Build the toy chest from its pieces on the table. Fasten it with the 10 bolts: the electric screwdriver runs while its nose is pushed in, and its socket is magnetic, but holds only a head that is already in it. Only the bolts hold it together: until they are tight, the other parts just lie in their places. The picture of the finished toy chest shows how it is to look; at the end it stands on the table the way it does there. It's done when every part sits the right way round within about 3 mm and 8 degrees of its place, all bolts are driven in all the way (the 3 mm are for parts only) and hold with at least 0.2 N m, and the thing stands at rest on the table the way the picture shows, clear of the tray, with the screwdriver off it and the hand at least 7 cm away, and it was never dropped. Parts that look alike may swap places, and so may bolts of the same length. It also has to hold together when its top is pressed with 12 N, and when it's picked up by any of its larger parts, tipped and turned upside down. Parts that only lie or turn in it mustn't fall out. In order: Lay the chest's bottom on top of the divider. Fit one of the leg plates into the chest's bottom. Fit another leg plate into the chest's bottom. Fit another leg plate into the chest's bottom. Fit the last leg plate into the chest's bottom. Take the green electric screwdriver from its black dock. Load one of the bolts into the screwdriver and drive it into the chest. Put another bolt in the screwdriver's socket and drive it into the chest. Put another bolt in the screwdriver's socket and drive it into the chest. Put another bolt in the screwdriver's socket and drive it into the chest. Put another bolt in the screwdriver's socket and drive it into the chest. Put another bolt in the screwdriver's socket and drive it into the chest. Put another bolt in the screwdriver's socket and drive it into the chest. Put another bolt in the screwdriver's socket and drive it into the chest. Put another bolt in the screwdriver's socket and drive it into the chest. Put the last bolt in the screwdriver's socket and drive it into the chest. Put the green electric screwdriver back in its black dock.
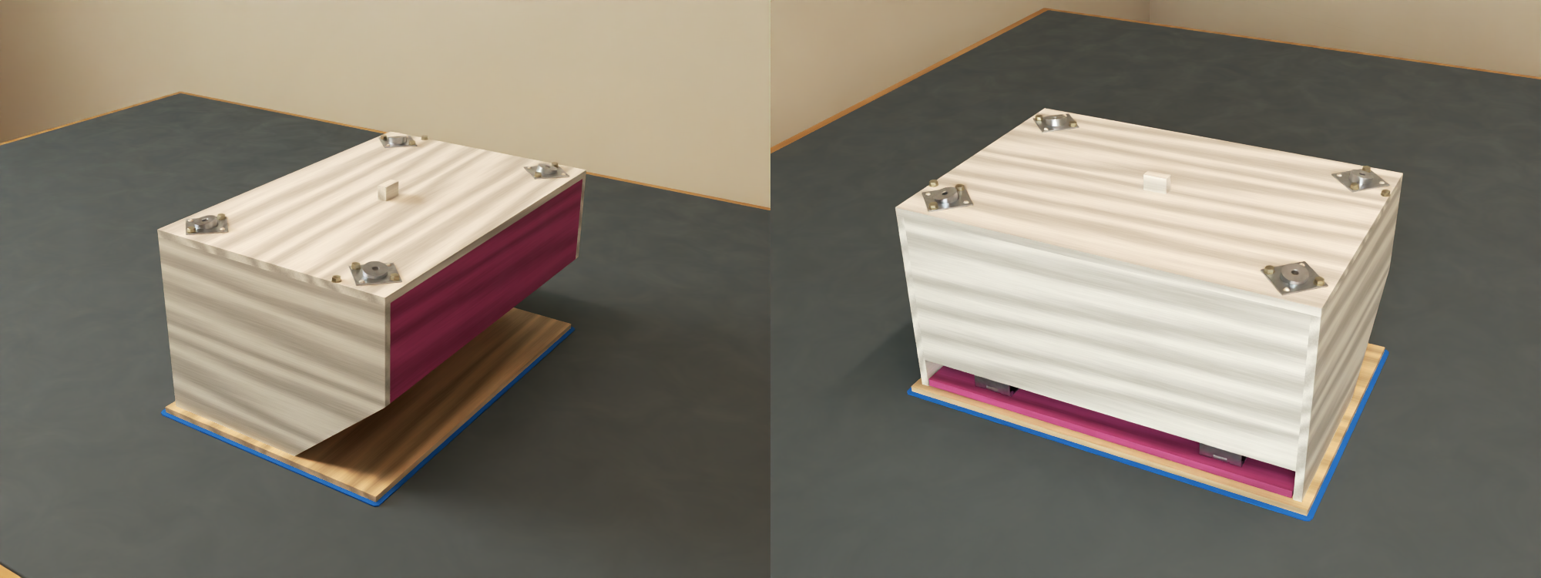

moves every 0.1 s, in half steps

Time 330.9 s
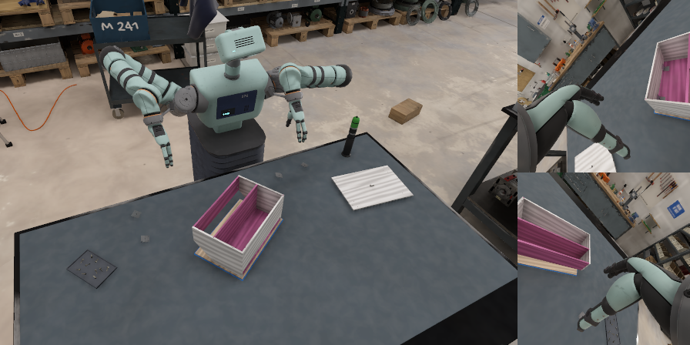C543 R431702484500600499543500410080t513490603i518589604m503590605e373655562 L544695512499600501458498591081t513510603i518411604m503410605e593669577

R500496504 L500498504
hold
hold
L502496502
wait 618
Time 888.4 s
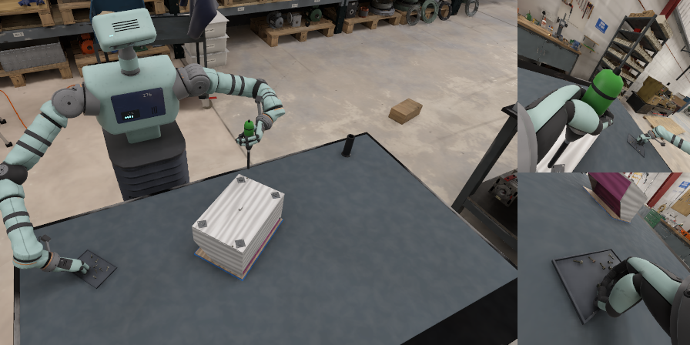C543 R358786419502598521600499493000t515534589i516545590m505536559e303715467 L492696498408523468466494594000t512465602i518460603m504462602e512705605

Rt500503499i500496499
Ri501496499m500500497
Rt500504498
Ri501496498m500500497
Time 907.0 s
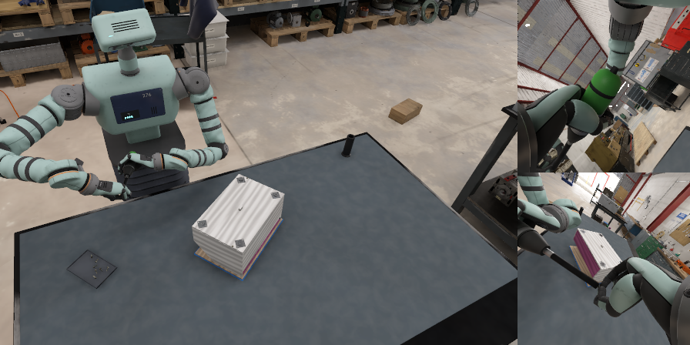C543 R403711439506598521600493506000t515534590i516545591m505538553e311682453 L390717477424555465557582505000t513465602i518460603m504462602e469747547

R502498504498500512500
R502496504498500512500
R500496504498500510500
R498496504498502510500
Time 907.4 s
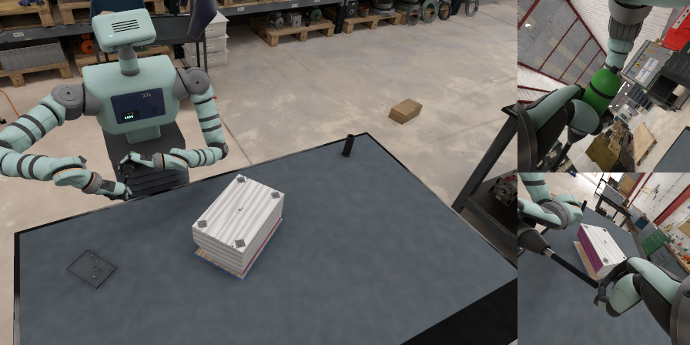C543 R403711439497598520600501506000t515534590i516545591m505538553e313679452 L390717477424554465556582505000t513465602i518460603m504462602e469747547

R500496504498502512500
R502496504498500512500
R504498504500500504500
R504496504500500494500
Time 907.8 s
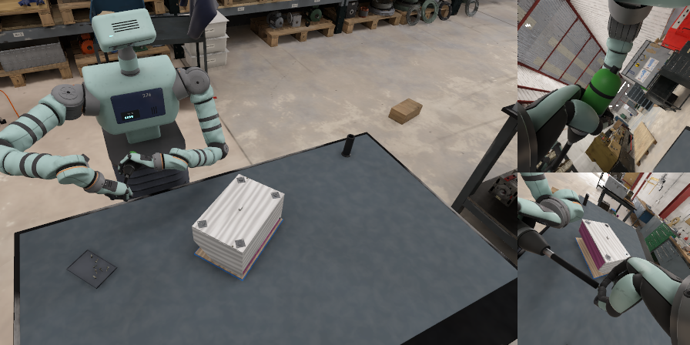C543 R404711439493598520600506506000t515534590i516545591m505538553e316678451 L390717477424554465556582505000t513465602i518460603m504462602e469747547

R500496504500500488500
R498496504502498488500
hold
R500496502500500498500
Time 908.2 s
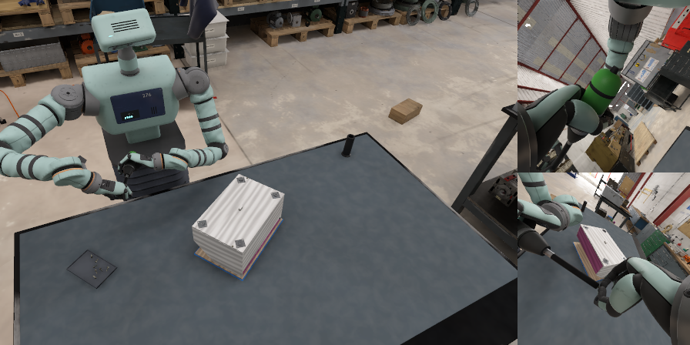C543 R404711439499598520600500507000t515534590i516545591m505538553e313680452 L390717477424554465556582505000t513465602i518460603m504462602e469747547

hold
hold
R500498504
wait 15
Rt501502499i501497498
Rt500501500i500499500
Rt500499500i500501500
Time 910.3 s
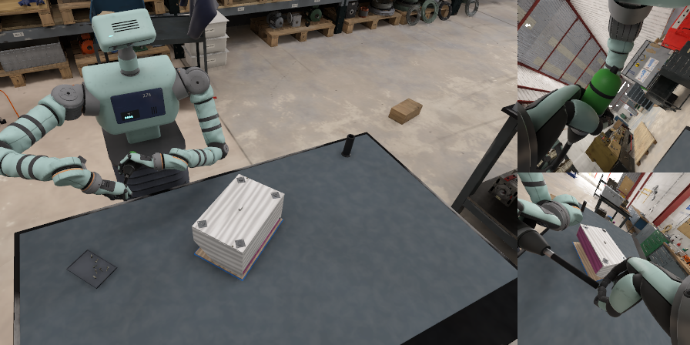C543 R404711439499598520600500506000t515534590i516545591m505538553e313680452 L390717477424554465556582505000t513465602i518460603m504462602e469747547

Rt500498500i500502500
Rt500497500i500503500
Rt500495500i499505500m500499502
Rt500495500i499505500m500500505
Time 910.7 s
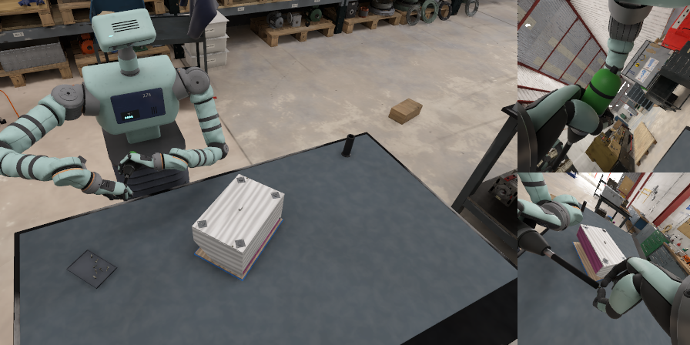C543 R404711439499598520600500506000t515530590i515549591m505537554e313680452 L390717477424554465556582505000t513465602i518460603m504462602e469747547

Rm500500505
Rt500498501m500500505
hold
hold
Rm500500502
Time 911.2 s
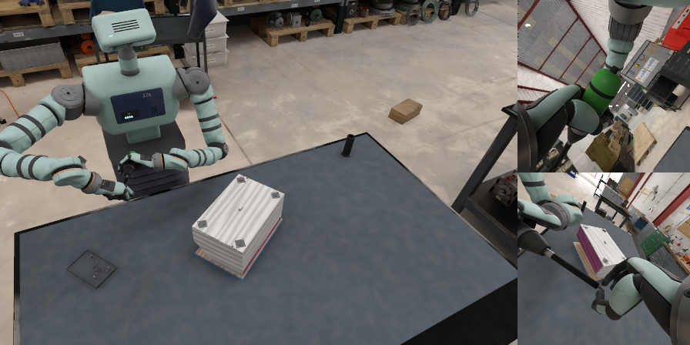C543 R404711439499598520600500506004t515527591i515552591m505537559e313680452 L390717477424554465556582505000t513465602i518460603m504462602e469747547

Ri500500501
Rm500500502
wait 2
Rm500500501
hold
L500496504
L500496508
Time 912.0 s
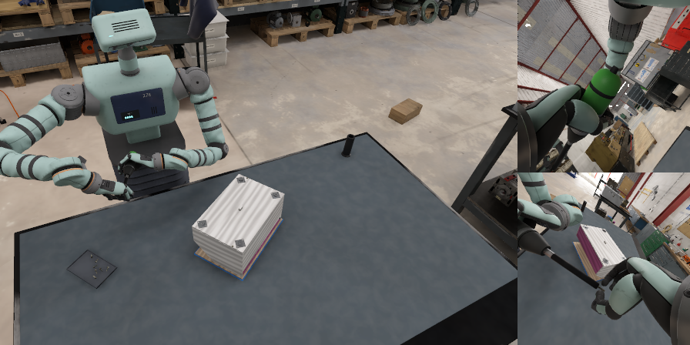C543 R404711439499598520600500506004t515527591i515552592m505537562e313680452 L390717477424554465556582505000t513465602i518460603m504462602e469747547

L500498514
L498498518
L504496522500500500500
L517494526504498504500
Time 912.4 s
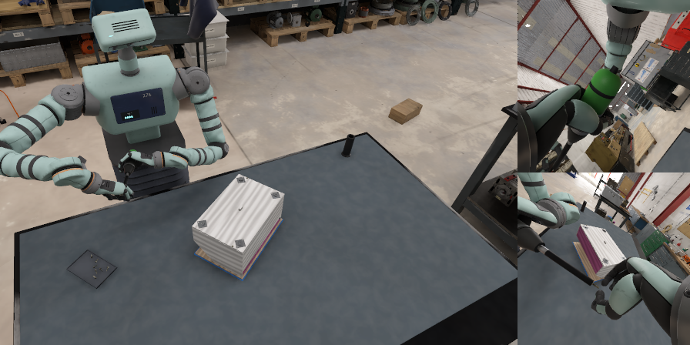C543 R404711439499598520600500506004t515527591i515552592m505537562e313680452 L390717480424554465556582506000t513465602i518460603m504462602e470748550

L533488523510494508500
L552480517516490512500
L570474510520488516500
L588468504526486519500
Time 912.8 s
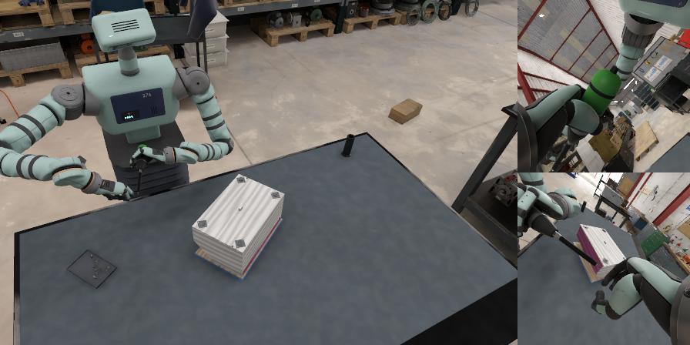C543 R404711439499598520600499506004t515527591i515552592m505537562e313680452 L401714483422552465548586519000t513465602i518460603m504462602e476748558

L600466500531482523500
L604468496531480525500
L602470496531482523500
L602470498531482523500
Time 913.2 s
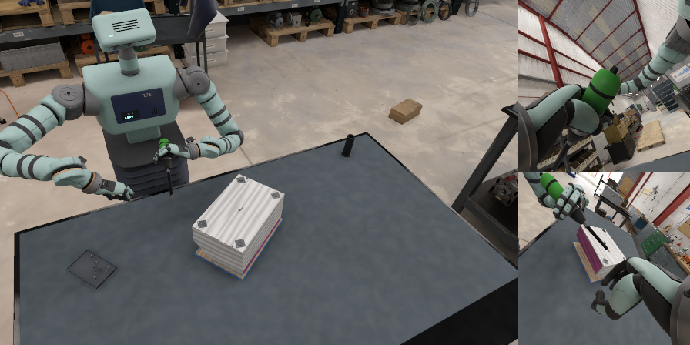C543 R404711439499598520600500506004t515527591i515552592m505537562e313680452 L423707482418545466528585544000t513465602i518460603m504462602e487744567

L600468498531480525500e537478539
L598470498531480523500
L598470498531480523500
L602468498531480525500
